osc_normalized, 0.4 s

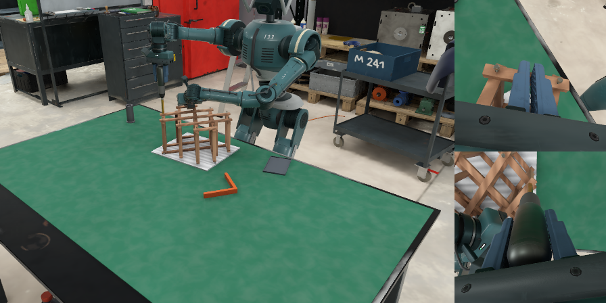R 534 -209 332, 0 0 -100, 33 -94 0, 34. L 398 -197 186, -47 -71 -52, -83 56 -1, 4. Base. Camera 1646 1099 821, -69 -57 -44, -64 76 1

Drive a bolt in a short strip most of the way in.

[0.003, -0.004, 0.027, 0.000, 0.000, 0.000, 0.99, 0.000, 0.000, 0.000, 0.000, 0.000, 0.000, 0.87, 0.000, 0.000, 0.000]
